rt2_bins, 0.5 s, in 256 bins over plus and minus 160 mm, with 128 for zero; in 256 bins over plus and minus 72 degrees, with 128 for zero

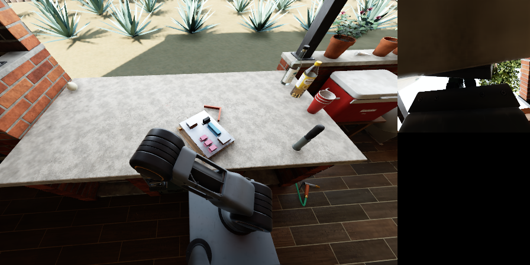R 354 350 26, 88 12 -47, -14 99 -1, 6. Base. Head -4 54. Camera 13 162 716, 59 -4 -81, -7 -100 0

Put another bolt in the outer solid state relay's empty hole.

0 129 121 138 127 132 113 255 128 128 128 128 128
